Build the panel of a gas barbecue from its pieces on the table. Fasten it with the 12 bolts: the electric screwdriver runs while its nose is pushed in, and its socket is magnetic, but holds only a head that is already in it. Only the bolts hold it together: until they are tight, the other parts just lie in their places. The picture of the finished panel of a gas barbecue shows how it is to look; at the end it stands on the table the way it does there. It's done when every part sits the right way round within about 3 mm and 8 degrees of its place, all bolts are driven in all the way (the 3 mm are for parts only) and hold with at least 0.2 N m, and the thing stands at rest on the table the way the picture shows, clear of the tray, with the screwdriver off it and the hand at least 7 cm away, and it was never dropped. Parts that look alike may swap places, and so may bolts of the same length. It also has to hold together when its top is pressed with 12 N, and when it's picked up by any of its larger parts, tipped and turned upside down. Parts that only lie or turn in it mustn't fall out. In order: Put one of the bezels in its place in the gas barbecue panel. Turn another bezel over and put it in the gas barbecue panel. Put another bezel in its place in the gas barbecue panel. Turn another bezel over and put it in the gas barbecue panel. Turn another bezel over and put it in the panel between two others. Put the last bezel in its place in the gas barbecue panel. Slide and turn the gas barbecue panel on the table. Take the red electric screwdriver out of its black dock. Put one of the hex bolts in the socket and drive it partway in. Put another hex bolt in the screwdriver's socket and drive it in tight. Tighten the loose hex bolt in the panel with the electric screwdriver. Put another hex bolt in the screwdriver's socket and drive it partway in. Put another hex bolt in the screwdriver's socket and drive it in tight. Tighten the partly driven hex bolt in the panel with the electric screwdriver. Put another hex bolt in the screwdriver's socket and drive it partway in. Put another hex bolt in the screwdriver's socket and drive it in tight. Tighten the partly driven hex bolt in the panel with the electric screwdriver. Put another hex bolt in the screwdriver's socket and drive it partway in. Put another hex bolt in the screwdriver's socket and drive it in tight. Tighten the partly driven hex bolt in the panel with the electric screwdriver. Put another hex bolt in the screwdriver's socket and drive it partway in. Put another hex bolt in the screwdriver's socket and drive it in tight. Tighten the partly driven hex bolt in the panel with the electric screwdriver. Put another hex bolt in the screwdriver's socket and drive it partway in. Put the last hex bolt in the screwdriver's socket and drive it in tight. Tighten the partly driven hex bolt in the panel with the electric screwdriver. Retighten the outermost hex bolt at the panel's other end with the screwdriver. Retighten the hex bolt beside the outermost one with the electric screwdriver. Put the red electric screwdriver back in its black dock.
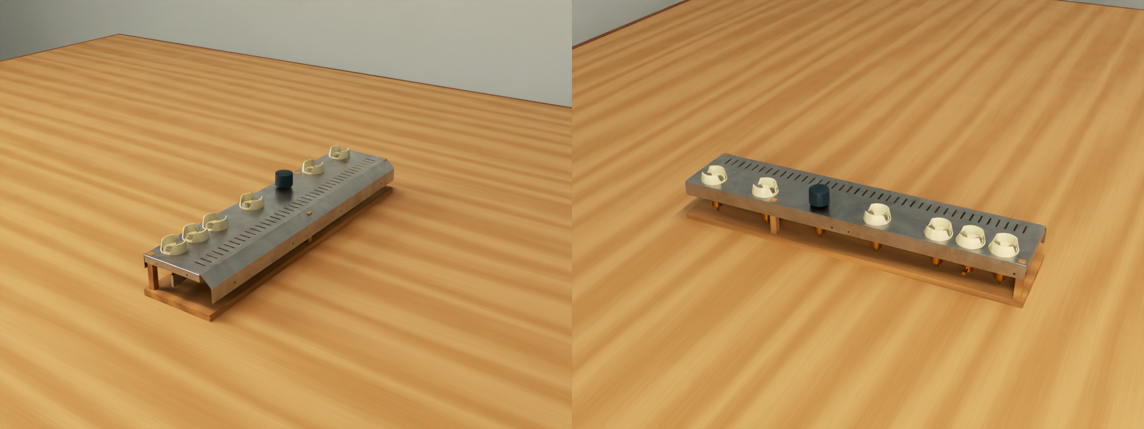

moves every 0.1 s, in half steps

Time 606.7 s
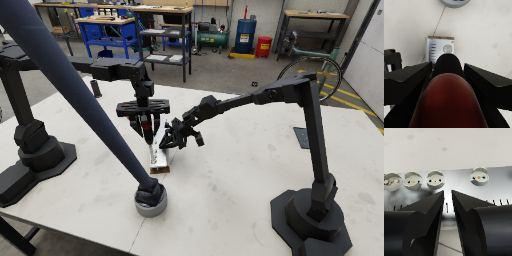C538 R471632391428569491490503599008 L467600369503600495400503492034

hold
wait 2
L503488500
hold
hold
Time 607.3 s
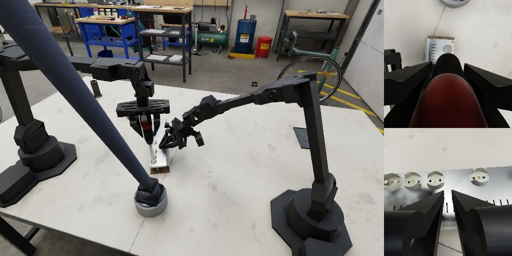C538 R471632391428569491490503599008 L467600369503600495400503492034

hold
hold
hold
hold
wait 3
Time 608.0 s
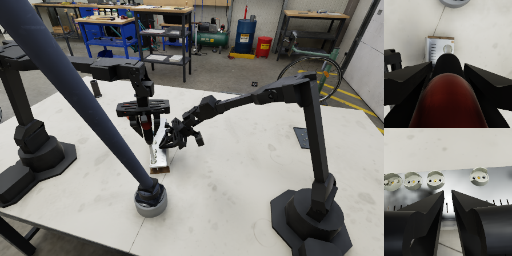C538 R471632391428569491490503599008 L467600369503600495400503492034

hold
hold
hold
hold
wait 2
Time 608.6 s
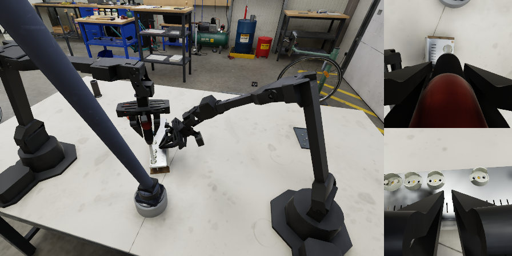C538 R471632391428569491490503599008 L467600369503600495400503492034

hold
hold
hold
hold
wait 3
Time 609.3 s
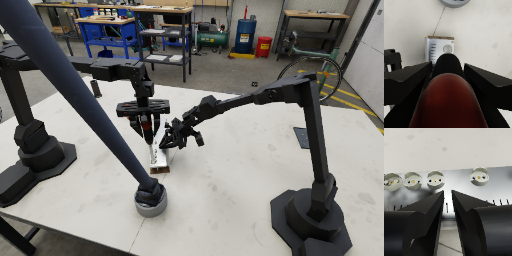C538 R471632391428569491490503599008 L467600369503600495400503492034

hold
hold
hold
hold
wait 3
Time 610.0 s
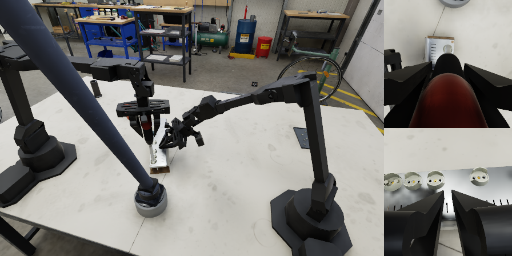C538 R471632391428569491490503599008 L467600369503600495400503492034

hold
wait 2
L502488503
L502490506499498496500
L500490507
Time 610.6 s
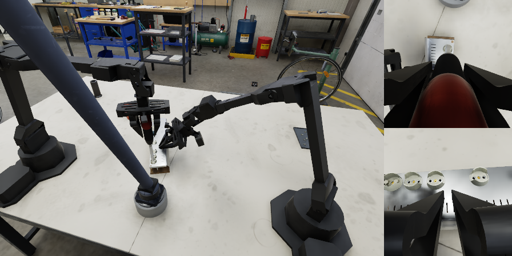C538 R471632391428569491490503599008 L467600369503600495400503491034

hold
L502488506500498493500
hold
hold
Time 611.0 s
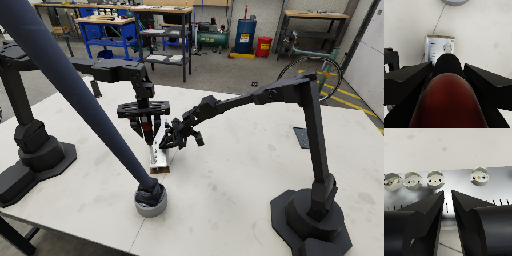C538 R471632391428569491490503599008 L467602370503600495400503491034

L501480502
hold
hold
hold
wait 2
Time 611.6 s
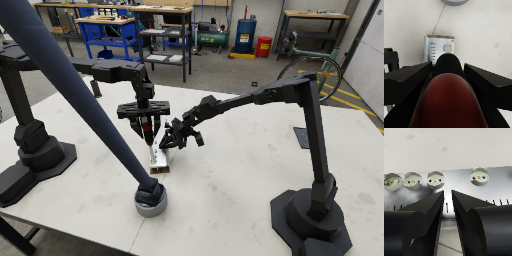C538 R471632391428569491490503599008 L467602370503600495400503491034

hold
hold
hold
hold
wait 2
